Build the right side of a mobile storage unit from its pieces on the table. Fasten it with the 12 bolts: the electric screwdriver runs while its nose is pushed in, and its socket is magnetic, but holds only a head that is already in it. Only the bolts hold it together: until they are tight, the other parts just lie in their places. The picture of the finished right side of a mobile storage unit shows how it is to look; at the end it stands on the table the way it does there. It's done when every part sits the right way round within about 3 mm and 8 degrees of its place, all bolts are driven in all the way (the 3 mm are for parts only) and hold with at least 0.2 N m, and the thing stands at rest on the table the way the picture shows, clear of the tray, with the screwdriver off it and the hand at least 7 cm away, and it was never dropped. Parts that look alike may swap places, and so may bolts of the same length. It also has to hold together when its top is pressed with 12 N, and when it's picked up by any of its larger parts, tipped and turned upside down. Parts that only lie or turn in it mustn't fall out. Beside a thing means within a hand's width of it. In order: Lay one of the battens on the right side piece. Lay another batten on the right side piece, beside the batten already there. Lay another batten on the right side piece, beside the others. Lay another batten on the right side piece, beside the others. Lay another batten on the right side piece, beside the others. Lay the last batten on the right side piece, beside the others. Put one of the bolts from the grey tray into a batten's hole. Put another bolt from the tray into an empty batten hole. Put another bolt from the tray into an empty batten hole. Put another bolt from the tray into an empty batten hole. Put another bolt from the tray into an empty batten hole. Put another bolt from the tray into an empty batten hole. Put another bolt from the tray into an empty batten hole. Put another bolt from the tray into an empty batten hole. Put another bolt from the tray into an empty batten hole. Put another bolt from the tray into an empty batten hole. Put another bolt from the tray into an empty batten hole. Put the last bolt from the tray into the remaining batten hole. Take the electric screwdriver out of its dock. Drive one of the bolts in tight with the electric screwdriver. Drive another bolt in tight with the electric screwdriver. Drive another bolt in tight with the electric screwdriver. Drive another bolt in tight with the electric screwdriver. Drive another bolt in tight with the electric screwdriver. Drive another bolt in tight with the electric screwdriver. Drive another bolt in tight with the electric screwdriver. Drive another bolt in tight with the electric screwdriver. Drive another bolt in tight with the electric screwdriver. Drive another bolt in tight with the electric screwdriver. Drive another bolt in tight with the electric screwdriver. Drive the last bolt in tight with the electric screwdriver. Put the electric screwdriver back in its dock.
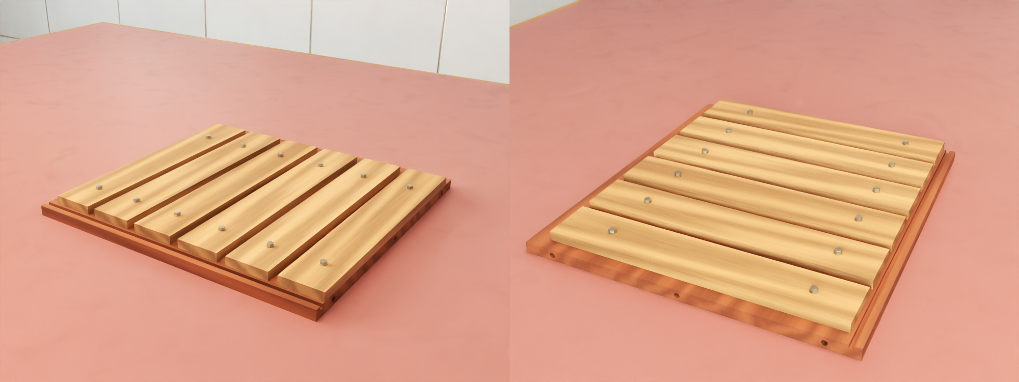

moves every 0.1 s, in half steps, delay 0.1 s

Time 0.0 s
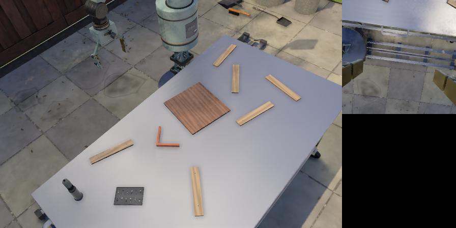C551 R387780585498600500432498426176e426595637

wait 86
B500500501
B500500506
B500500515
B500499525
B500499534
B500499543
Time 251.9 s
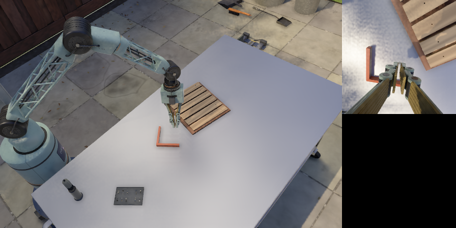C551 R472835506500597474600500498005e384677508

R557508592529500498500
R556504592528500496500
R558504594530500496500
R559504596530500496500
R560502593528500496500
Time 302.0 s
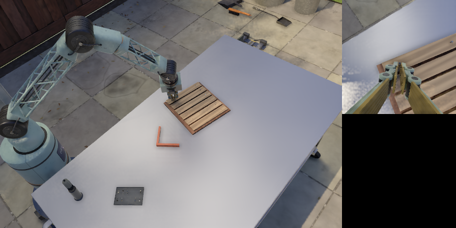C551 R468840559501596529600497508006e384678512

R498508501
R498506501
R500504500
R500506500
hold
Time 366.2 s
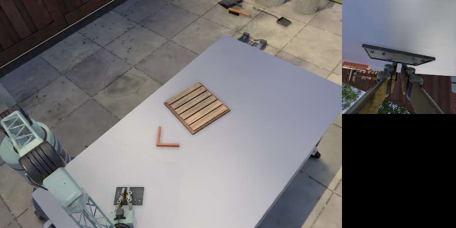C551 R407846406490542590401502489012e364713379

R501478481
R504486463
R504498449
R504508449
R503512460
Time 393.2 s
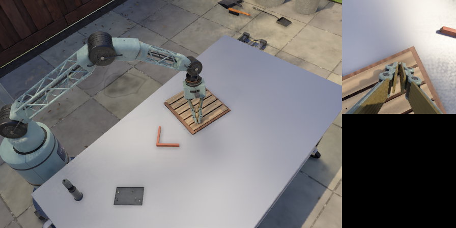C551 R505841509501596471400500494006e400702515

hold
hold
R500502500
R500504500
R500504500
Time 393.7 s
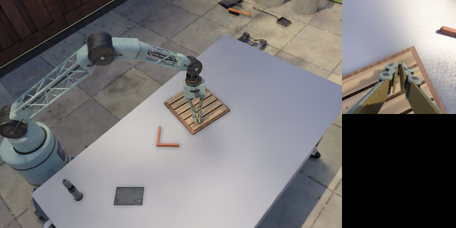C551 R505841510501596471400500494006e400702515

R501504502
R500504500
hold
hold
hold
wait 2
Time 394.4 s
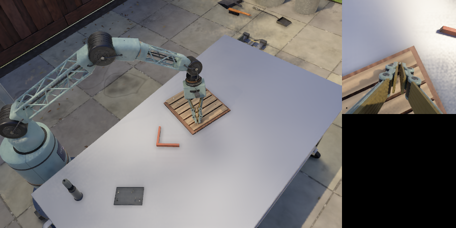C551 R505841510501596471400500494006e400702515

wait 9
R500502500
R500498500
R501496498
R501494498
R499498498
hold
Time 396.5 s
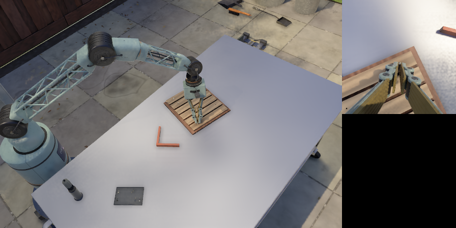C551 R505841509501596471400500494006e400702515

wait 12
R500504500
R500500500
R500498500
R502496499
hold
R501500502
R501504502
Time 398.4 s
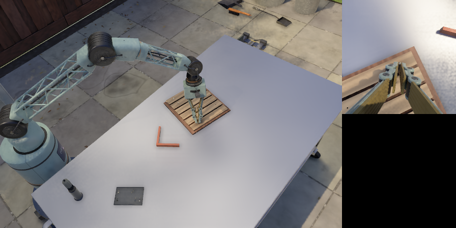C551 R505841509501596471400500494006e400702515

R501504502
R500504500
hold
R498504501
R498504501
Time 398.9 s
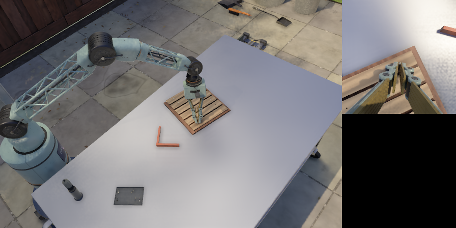C551 R505841510501596471400500494006e401702515

hold
hold
R500500500
hold
hold
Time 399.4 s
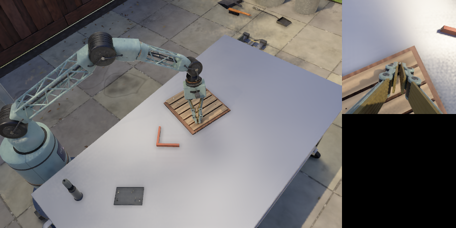C551 R505842510501596471400500494006e401702515

hold
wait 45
R500500500500500500514
R500500500500500500506
hold
hold
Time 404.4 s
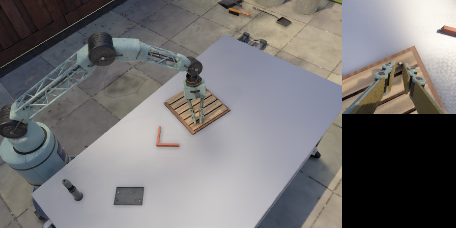C551 R505842510502596471400500494019e401702515

hold
hold
R496494495
R486484481504500499500
R472476460510500499500
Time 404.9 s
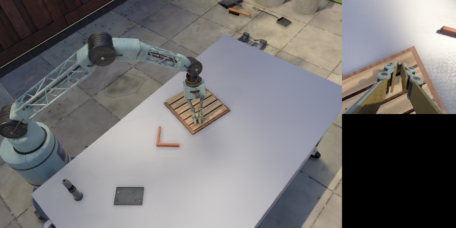C551 R505841509502596471400500494012e400702515

R457476435516502499500
R443484418523502500510
R436492408527502501500
R436494406530502502500
R438496406530502502500
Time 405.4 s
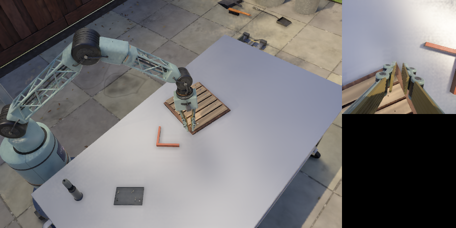C551 R492838491503599487400503495022e392685499

R438494406532504501500
R439498403534504503500
R440500401534502503500
R438500399534502503500
R435496402536504502500
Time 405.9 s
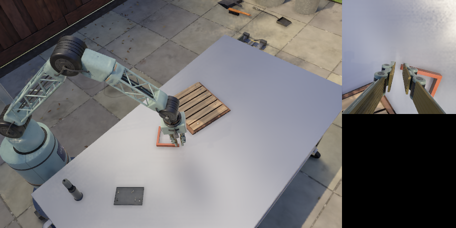C551 R476838467504599514400504498022e383674472

R433498403536504502500
R436498406535502500500
R441500409535502500500
R442502406536502502500
R441502403536502502500
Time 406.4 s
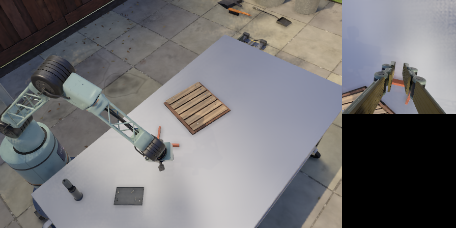C551 R459838444506591542400505502022e376673443

R437500397536502502500
R437502395535502500500
R435506398535502500500
R435508402534500501500
R433510405534500501500
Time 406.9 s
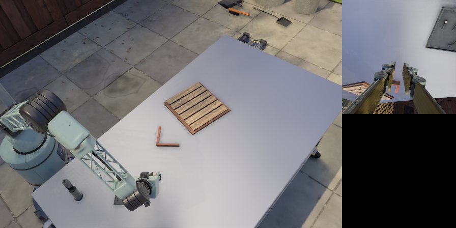C551 R442839419507574567400505506022e370684413

R433510405534500501500
R433508405532502501500
R434504407530502502500
R435506412527500501500
R443510418525500501500
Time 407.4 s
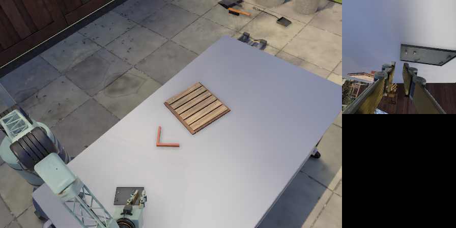C551 R425840396509555583400503509022e361701385

R454516434521500500500
R463520450519500501500
R475520470513500501500
R487514485
hold
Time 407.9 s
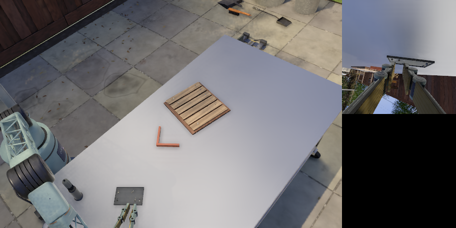C551 R415844383510542590401502510022e355716369

hold
R500502500500498500500
hold
hold
hold
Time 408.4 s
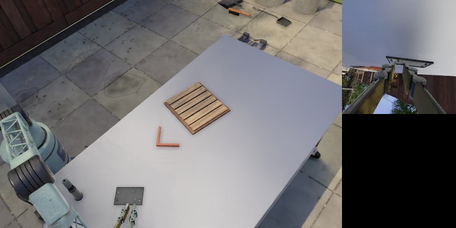C551 R415844383510541590400502510022e355718368

hold
hold
hold
hold
hold
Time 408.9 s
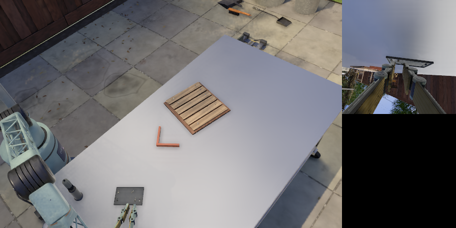C551 R415844383509542590400502510022e355718368

hold
hold
hold
hold
hold
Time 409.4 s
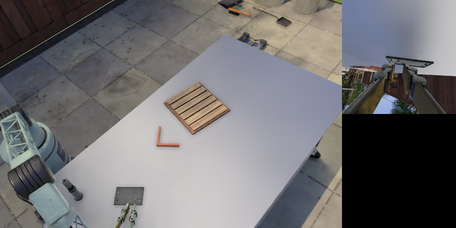C551 R415844383509542590400502510022e355718368

hold
hold
hold
hold
hold
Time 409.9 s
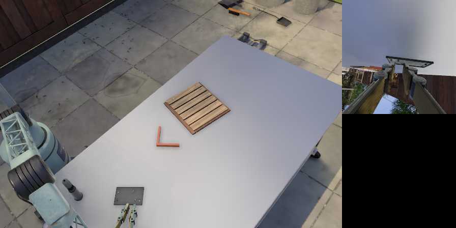C551 R415844383509542590400502510022e355718368

hold
hold
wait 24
R502500506500500500490
R503502518
R506504529
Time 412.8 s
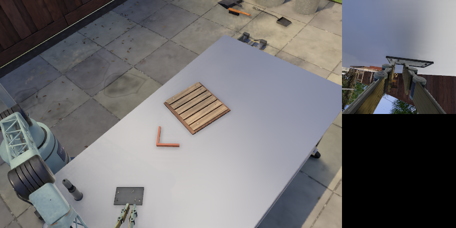C551 R415844383509542590400502510022e355718368

R508504535500498500500
R506504536
R506504536
R505506532
R504508522500498500500
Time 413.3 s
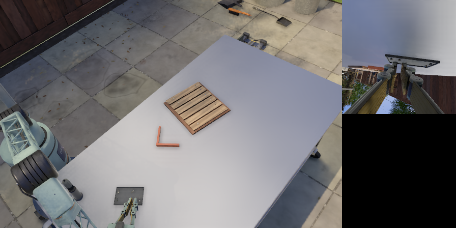C551 R417845392509541591400502509012e358716372

R501508512
hold
hold
hold
hold
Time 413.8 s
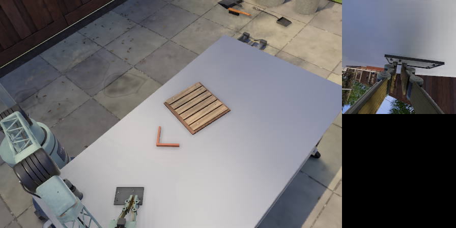C551 R417846395508541591400502508012e360716373

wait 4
R500502500
R500504500
R498506501
R498506501
hold
R500504500
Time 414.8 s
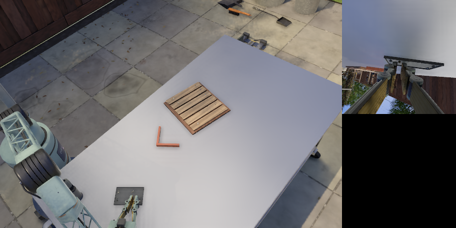C551 R417847395508541591400502508012e360716373

hold
R500504500
hold
R500502500501500502488
hold
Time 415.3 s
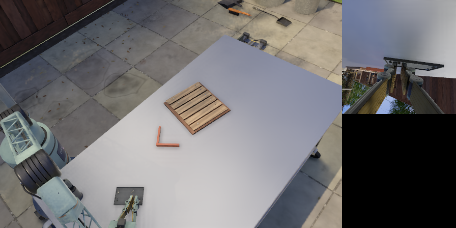C551 R417848395508541591400502508012e360717373

hold
hold
hold
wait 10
R501488502498500499500
R504468507496500499500
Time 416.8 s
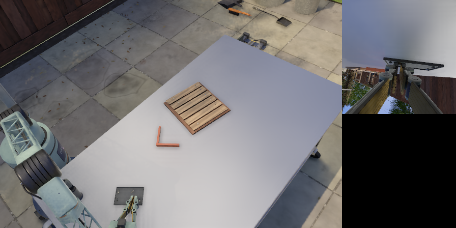C551 R417848395508541591400501508005e360717373

R513456525490500501500
R531458551484500502500
R547468576478498504500
R561480589474498503500
R566488593471500502500
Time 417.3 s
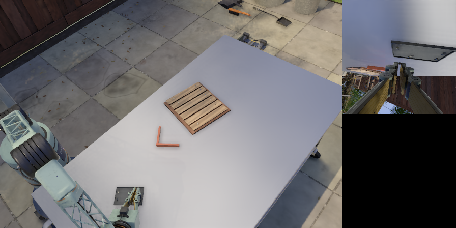C551 R423840404508550586400501508005e362702384

R562494593471502502500
R557494590470502502500
R554492588470502502500
R553490591467500501500
R556490594467500501500
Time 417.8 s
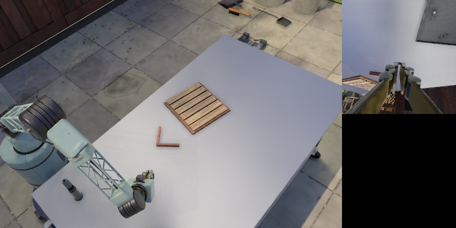C551 R439838427505569572400500507005e370685410

R557490596465500502500
R557494596466502504500
R555496597465502502500
R556498594465500502500
R556498592467500501500
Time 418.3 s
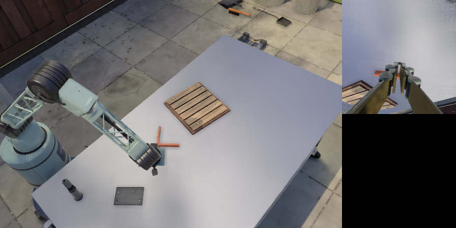C551 R453836450502587549400499507005e374673441

R557500592467500501500
R556500592467500501500
R553500597465500502500
R554502595467500501500
R554506593467500501500
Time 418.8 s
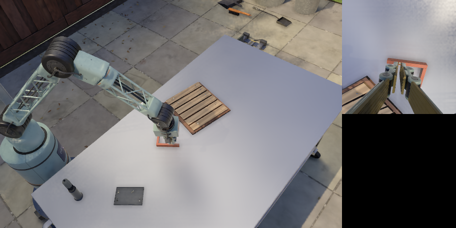C551 R468836473499598521400498508006e380671469

R554508586467500501500
R556506586469500501500
R558504587469500501500
R561502589471500500500
R558502587473498499500
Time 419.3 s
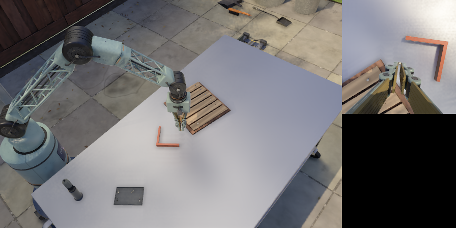C551 R482836496497600494400497508006e388680496

R556506580475498501500
R548510567479500500500
R539512557484500501500
R527514544489498499500
R517518530494498500500
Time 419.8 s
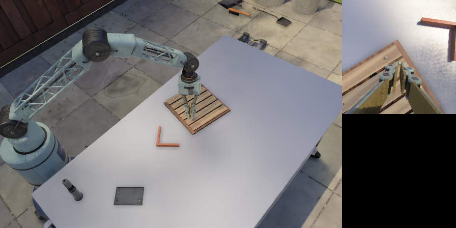C551 R496836515495596474400497509006e397697517

R506518515498500499500
hold
hold
hold
hold
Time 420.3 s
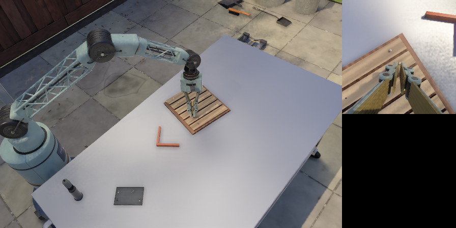C551 R498838519496596471400498509006e399701521

hold
hold
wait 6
R502504499499500504500
R504510501500500508500
R504514501500500508500
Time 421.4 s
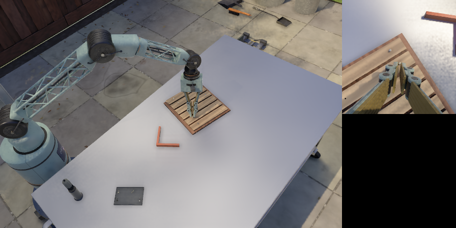C551 R498839519494596471400496509006e399702521

R502510499500500506500
R500506500
R499508502
R499508502
hold
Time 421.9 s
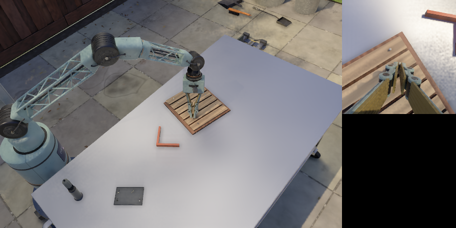C551 R498841520490595471401493509006e402707521

hold
R498506501
R498508501
hold
R500500500500500500500
hold
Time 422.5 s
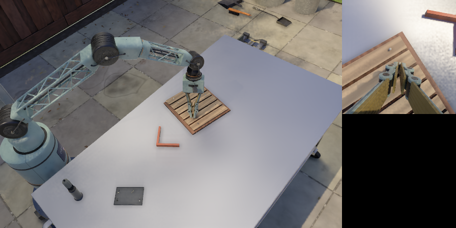C551 R498841520491595471401493509006e402707521

hold
hold
hold
hold
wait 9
R500496500502500499500
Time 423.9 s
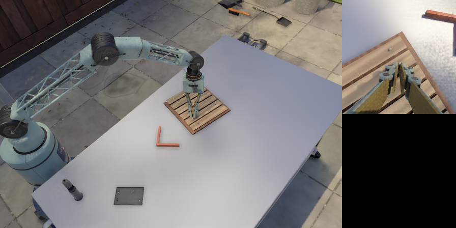C551 R498841520491595471401493508006e402707521

hold
R498496501
hold
R498500501
hold
R500504500
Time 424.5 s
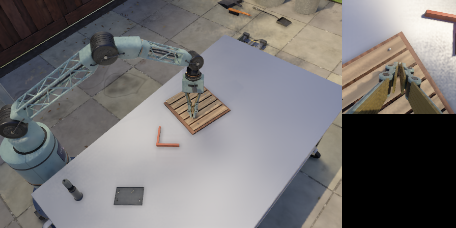C551 R498841520491595472401493508006e401706521

R500504500
R500506500
hold
R501506502
hold
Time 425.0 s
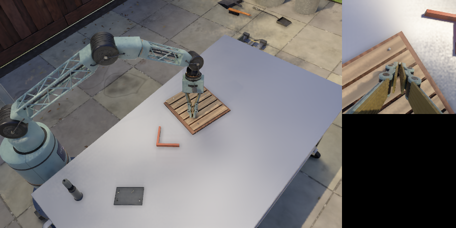C551 R498841520491595471401493508006e402706521

hold
hold
hold
R502500499
hold
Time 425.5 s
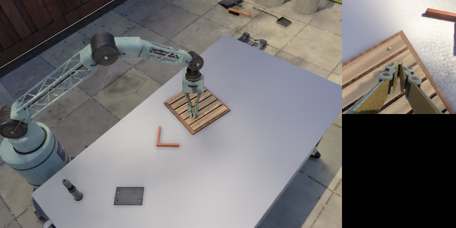C551 R498842520491596472401493508006e402706521

hold
hold
hold
hold
R500500500500500500514
R500500500500500500506
